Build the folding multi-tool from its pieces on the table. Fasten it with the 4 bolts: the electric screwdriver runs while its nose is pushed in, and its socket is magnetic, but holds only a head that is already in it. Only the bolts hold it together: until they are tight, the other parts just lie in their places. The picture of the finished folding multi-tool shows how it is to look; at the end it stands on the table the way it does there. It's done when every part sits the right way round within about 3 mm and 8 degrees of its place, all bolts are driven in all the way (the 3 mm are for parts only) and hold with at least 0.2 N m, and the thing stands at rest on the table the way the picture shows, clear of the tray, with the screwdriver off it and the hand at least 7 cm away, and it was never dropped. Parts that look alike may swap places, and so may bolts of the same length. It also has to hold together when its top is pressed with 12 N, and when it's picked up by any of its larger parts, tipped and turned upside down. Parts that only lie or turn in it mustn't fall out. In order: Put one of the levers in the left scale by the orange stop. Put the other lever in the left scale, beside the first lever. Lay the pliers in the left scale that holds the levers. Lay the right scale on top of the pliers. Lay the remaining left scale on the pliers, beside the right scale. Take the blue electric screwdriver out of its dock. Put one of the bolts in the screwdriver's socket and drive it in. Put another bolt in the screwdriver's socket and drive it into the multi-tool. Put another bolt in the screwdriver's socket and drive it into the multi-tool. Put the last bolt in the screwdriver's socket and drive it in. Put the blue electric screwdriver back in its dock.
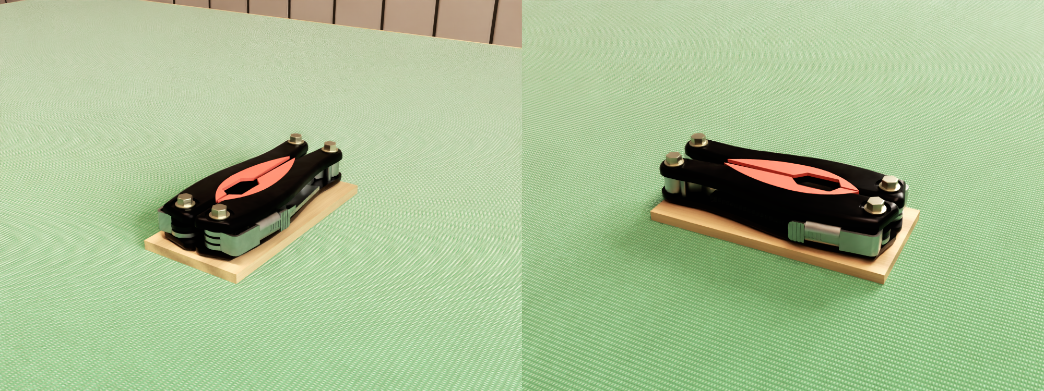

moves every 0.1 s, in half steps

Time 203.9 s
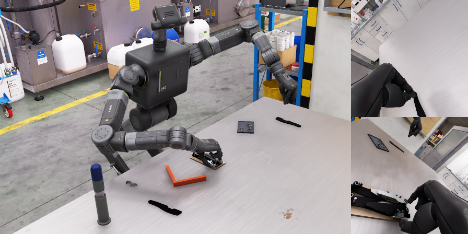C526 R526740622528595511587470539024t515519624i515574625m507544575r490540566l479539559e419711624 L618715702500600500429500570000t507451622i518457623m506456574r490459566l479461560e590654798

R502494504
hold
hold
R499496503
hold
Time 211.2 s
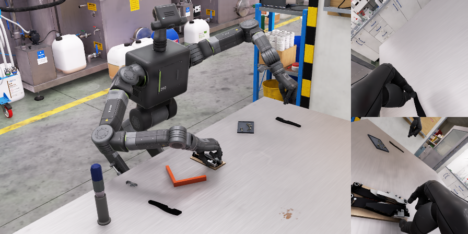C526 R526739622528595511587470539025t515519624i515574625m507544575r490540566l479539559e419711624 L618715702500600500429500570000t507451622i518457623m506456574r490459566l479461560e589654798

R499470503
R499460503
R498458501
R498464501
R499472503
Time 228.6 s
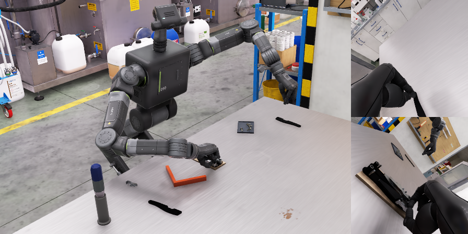C526 R526743620543590508564464568000t518540606i519553608m507545562r490543556l478542551e421715626 L618715702500600500429500570000t507451622i518457623m506456574r490459566l479461560e590654798

R497496504493510495500
hold
hold
hold
hold
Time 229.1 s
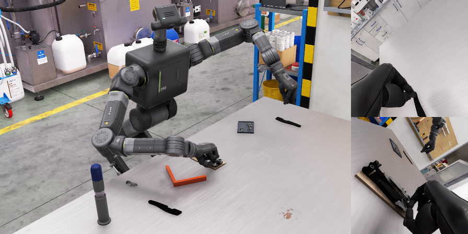C526 R526743620545589503566464566000t518540606i519553608m507545562r490543556l478542551e419715627 L618715702500600500429500570000t507451622i518457623m506456574r490459566l479461560e590654798

Rt500505498
hold
hold
hold
Rt501505498i501496498
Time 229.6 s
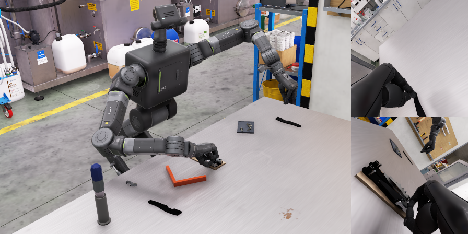C526 R526743620545589503566464566000t517541606i519552607m507545562r490543556l478542551e419715627 L618715702500600500429500570000t507451622i518457623m506456574r490459566l479461560e590654798

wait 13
Rt501505497
hold
hold
hold
hold
hold
hold
hold
R499498503496502497500
R499496503489512492500
R498494505486518489500
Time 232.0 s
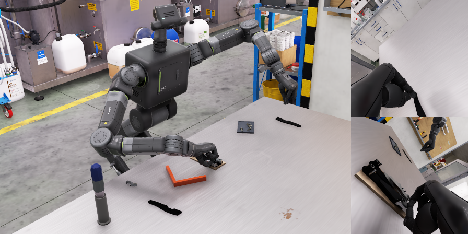C526 R526742620548588497568465564000t517541606i520552607m507545562r490543556l478542551e417715627 L618715702500600500429500570000t507451622i518457623m506456574r490459566l479461560e590654798

R498494505491514491500
hold
R500498500499500498500
hold
hold
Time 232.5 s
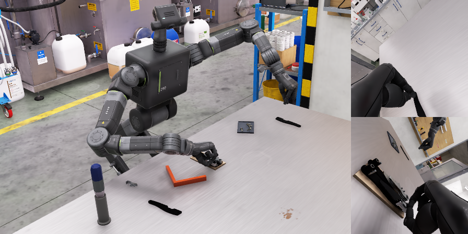C526 R526742620550586493570465563000t517541606i520552607m507545562r490543556l478542551e414715628 L618715702500600500429500570000t507451622i518457623m506456574r490459566l479461560e590654798

R499498503
hold
hold
hold
hold
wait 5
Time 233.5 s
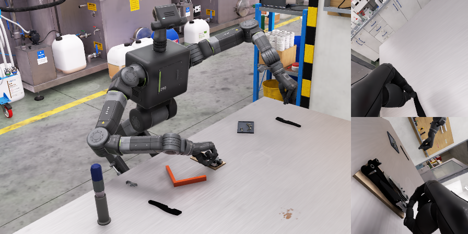C526 R526742620550586493570465563000t517541606i520552607m507545562r490543556l478542551e414715628 L618715702500600500429500570000t507451622i518457623m506456574r490459566l479461560e590654798

hold
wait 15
R496498502494508496500
R495496503489514492500
R495496503492512493500t502505497
hold
